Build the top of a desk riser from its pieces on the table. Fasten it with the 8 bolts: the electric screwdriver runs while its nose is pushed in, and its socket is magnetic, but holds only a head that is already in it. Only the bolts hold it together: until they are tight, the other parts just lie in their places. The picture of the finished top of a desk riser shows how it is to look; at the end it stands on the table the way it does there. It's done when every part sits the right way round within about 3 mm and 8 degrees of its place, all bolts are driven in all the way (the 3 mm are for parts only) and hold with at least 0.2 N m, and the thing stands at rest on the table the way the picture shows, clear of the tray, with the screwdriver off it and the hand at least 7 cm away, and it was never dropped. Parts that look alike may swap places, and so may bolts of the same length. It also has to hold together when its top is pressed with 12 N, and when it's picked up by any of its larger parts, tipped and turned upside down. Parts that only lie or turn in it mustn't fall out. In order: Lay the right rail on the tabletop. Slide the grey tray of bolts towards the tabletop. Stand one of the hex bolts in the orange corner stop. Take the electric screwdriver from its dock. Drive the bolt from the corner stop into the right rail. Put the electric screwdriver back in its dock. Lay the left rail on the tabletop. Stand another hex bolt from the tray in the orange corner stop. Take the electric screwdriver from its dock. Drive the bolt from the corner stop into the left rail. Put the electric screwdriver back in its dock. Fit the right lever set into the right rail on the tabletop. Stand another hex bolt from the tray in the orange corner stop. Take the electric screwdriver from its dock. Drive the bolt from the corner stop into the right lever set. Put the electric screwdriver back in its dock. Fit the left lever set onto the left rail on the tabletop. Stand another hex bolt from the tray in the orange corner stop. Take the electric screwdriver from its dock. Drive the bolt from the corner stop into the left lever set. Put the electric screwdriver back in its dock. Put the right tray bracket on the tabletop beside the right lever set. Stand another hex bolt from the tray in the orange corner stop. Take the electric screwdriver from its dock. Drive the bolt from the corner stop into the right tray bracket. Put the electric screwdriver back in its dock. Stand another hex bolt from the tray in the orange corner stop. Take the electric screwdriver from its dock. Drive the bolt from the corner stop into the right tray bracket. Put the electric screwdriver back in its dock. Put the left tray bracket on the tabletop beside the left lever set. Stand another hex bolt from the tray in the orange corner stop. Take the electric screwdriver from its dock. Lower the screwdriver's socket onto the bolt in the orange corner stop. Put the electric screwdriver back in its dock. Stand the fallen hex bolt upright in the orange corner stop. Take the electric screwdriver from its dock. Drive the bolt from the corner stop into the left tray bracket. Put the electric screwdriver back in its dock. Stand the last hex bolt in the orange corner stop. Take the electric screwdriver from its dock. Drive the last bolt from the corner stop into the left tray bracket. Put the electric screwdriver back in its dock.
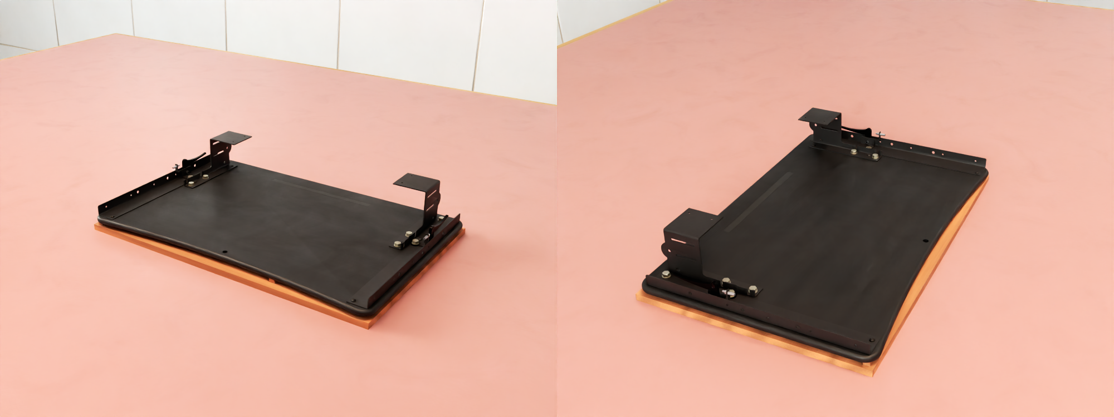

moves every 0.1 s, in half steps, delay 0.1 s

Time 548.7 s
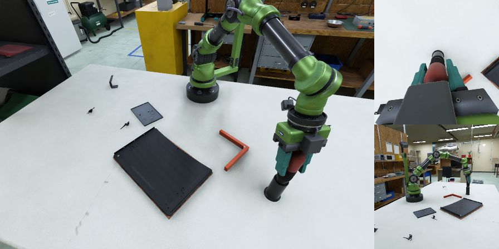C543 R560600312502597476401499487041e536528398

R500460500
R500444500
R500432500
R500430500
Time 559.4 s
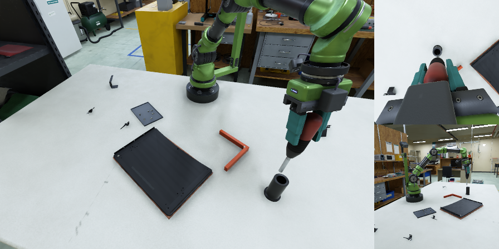C543 R558575317504597476402499480041e534522403

R478510594503462499500
R477518596503462499500
R475526590502462501500
R476530586500464500500
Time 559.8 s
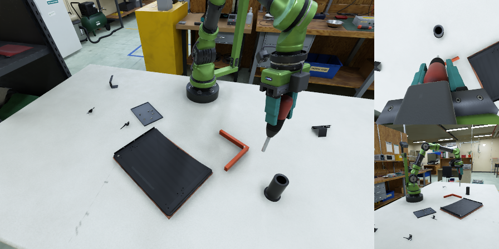C543 R554578337511597479412500453041e526510421

R478528575500468500500
R482524564500474500500
R487524544500482500500
R492522525500490500500
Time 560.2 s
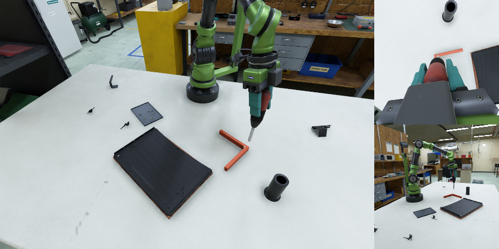C543 R549585353516597481424499434041e521505434

R495514511
hold
hold
hold
hold
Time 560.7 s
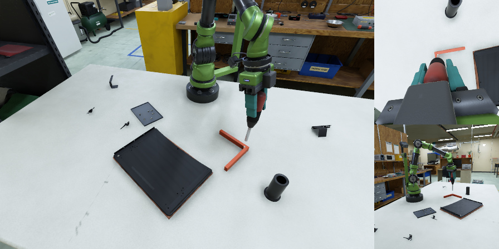C543 R548588355516597482426499432041e520505436

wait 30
R500504500
R502520501
R502532501502500501500
R502530501
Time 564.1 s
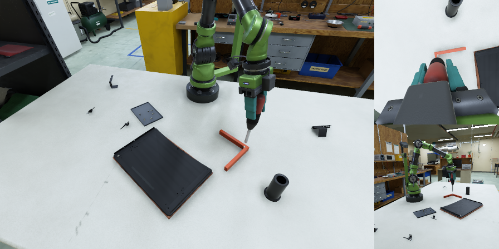C543 R548591355516597482426499432041e520505435

R500522500
R500510500
hold
hold
